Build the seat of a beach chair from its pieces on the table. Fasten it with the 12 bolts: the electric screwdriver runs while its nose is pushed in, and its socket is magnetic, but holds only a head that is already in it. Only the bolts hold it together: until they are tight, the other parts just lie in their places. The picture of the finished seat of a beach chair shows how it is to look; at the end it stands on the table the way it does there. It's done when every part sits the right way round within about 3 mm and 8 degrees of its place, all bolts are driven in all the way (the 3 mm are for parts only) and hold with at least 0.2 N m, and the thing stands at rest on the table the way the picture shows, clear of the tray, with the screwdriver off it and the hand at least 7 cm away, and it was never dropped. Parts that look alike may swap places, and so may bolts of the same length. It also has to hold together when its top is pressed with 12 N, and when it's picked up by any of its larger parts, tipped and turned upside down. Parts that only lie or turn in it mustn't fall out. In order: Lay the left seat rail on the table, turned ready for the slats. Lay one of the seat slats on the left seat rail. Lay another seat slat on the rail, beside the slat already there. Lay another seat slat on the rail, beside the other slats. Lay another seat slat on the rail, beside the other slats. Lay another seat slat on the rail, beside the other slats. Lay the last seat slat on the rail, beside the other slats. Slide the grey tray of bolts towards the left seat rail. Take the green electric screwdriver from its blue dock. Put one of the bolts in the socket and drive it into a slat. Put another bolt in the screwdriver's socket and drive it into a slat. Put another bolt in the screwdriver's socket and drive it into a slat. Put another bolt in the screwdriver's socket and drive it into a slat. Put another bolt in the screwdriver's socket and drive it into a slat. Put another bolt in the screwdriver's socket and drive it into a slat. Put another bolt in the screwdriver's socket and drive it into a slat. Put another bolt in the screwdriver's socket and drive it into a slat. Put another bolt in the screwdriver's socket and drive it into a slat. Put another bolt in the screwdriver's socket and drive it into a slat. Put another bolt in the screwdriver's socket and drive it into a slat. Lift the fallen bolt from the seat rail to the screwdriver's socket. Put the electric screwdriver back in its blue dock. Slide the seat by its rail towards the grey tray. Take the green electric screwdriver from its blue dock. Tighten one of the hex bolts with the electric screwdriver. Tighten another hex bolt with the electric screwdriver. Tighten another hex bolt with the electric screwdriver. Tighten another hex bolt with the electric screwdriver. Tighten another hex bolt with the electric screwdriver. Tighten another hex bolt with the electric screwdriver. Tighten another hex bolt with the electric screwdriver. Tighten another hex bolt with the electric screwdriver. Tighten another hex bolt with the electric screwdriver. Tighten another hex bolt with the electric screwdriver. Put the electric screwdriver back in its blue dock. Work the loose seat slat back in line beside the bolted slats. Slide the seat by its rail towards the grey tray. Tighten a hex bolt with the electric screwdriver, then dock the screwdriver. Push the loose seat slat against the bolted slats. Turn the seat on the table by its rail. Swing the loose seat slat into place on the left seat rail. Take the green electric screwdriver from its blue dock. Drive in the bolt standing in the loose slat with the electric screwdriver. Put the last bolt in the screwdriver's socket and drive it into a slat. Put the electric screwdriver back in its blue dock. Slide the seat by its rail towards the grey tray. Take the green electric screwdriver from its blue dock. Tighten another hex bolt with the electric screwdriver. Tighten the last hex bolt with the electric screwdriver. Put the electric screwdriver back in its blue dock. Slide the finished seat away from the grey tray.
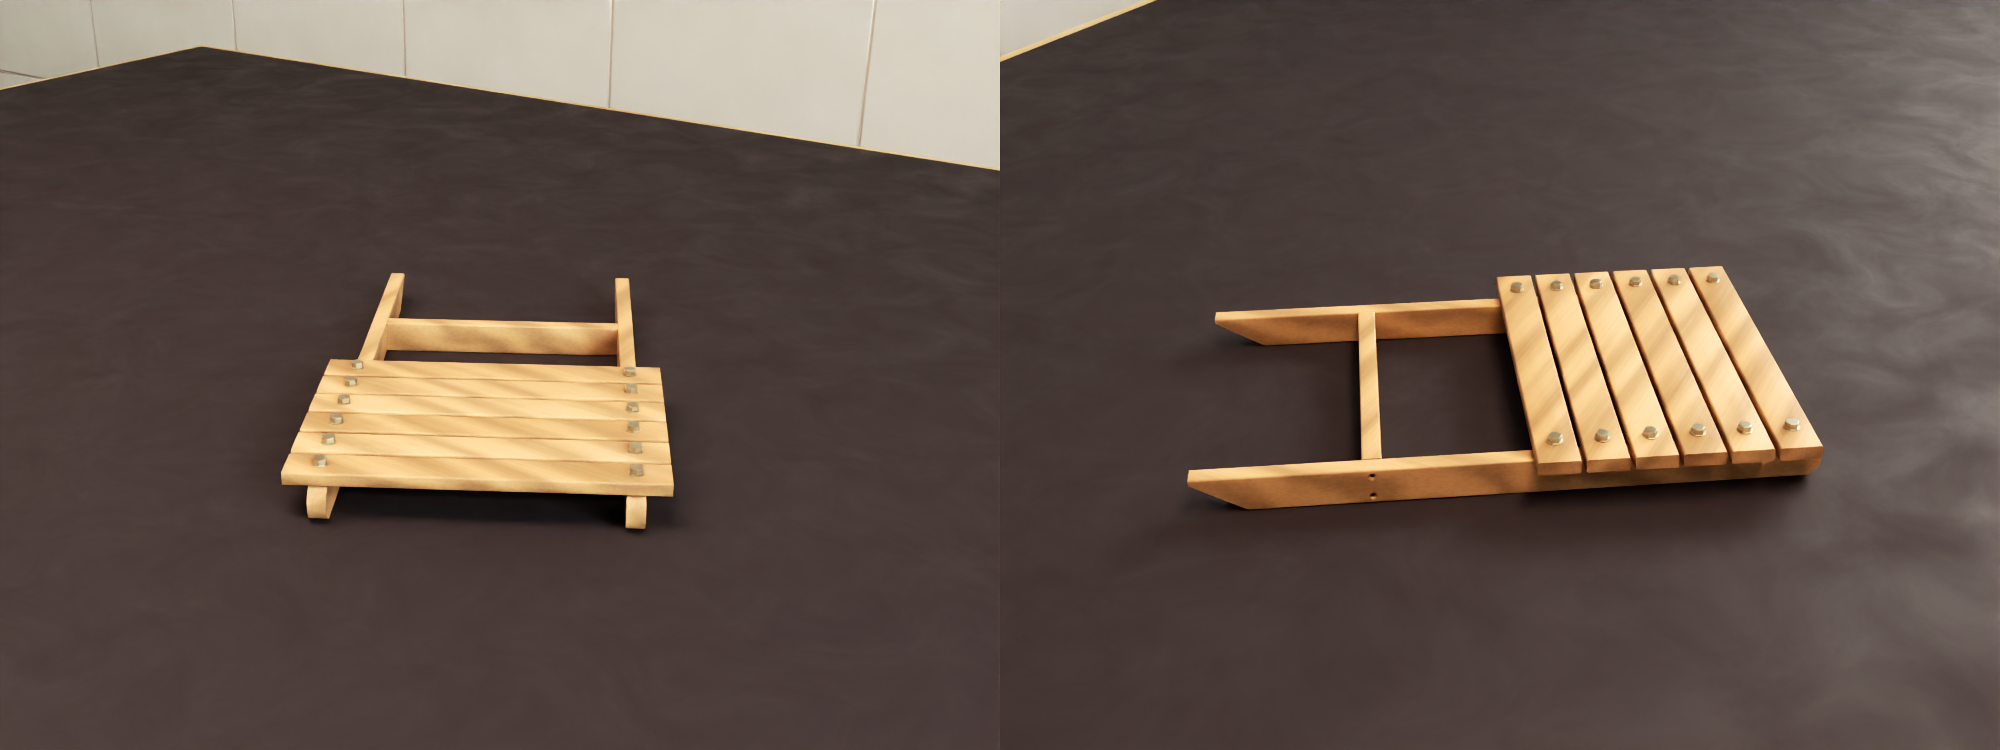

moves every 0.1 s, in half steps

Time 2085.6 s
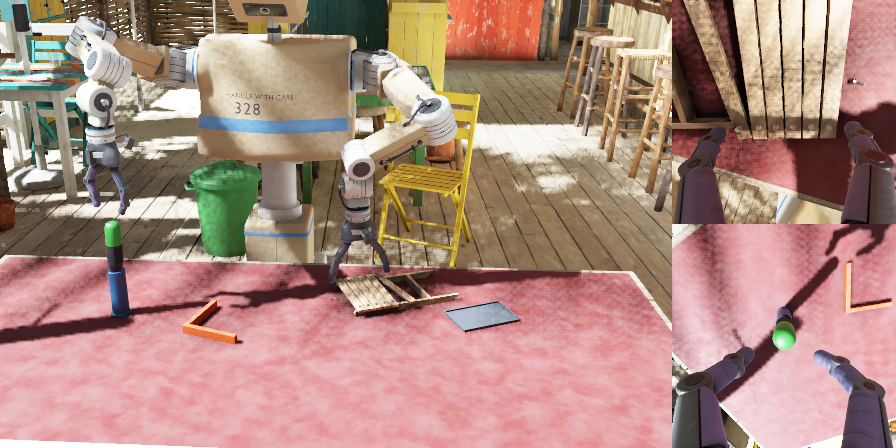C522 R376643623500600500584500446064t500459646i500540646e361561674 L517701658505600501406505467126t500574646i500428647e559603661

hold
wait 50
L501500502
L499506503
L499508503499498498500
L499506503
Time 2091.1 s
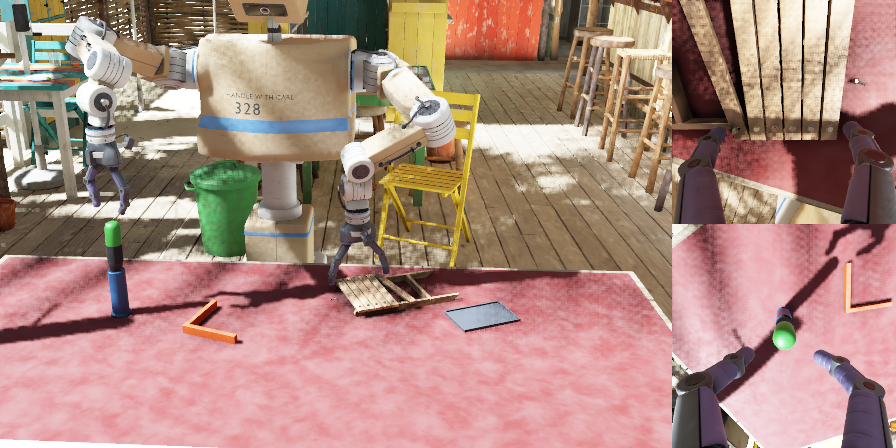C522 R376643623500600500584500446064t500459646i500540646e361561674 L517702658505600501406505467126t500573646i500428647e558604661

L498502501500500500500
L495500499
L495498499
L496496500
L496496500
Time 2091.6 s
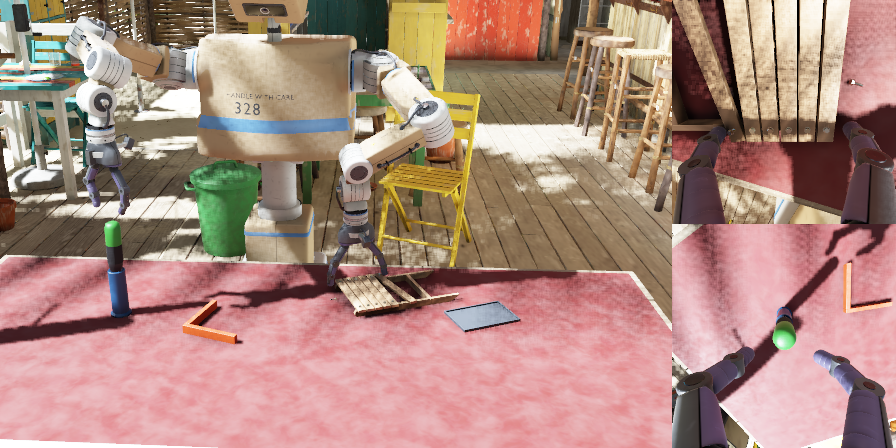C522 R376643623500600500584500446064t500459646i500540646e361561674 L516702657505600502406505467126t500573646i500428647e557604660

L496498500
L496498500
hold
L497496502i500501500
L498498501
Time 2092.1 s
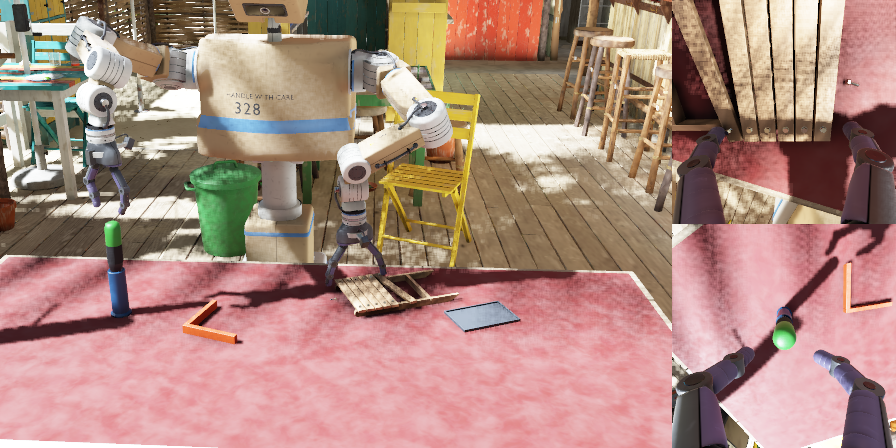C522 R376643623500600500584500446064t500459646i500540646e361561674 L515702657505600502406505467126t500573646i500427646e556604660

L498498501
hold
hold
Li500502500
hold
hold
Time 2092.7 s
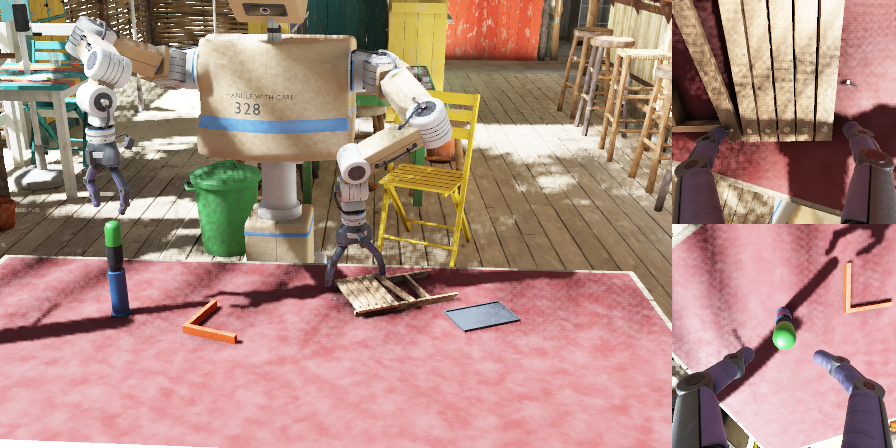C522 R376643623500600500584500446064t500459646i500540646e361561674 L515703657505600502406505467126t500573646i500428647e556604660

Li500501501
Li500501501
hold
hold
hold
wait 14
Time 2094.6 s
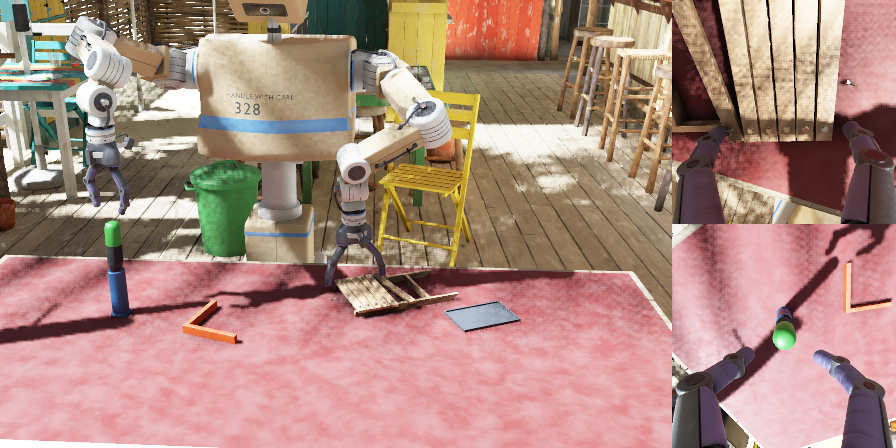C522 R376643623500600500584500446064t500459646i500540646e361561674 L515703657505600502406505467126t500573646i500428647e556604660

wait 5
Li500501500
hold
hold
Li500500501
hold
hold
Li500501500
hold
hold
hold
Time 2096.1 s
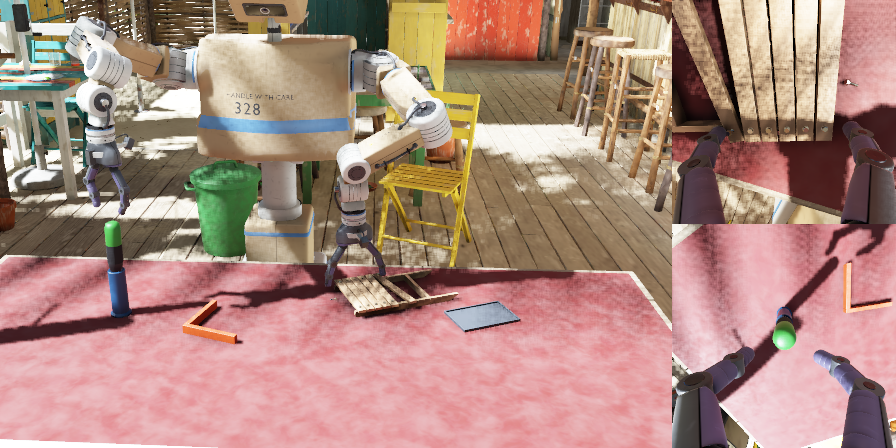C522 R376643623500600500584500446064t500459646i500540646e361561674 L515703657505600502406505467126t500573646i500428647e556604660

hold
hold
hold
hold
hold
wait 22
